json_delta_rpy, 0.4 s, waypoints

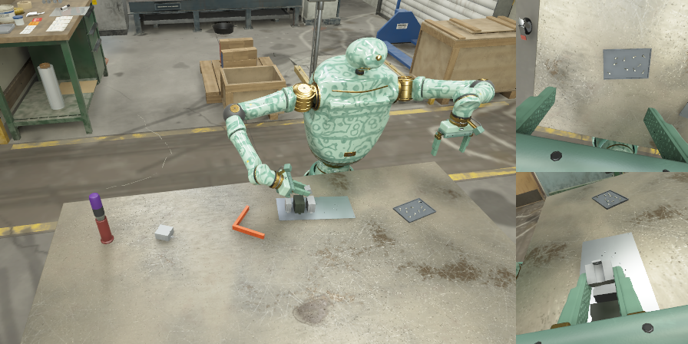R 429 -310 101, 9 89 -44, 99 -10 0, 28. L 512 216 279, 0 0 -100, 0 -100 0, 110. Base. Camera 1580 -759 1090, -79 17 -59, 21 98 1

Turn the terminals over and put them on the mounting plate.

{"right": {"position": {"x": 5.0, "y": 23.4, "z": -5.8}, "rotation": {"roll": -7.9, "pitch": 23.1, "yaw": -3.5}, "grip": 0.14}}
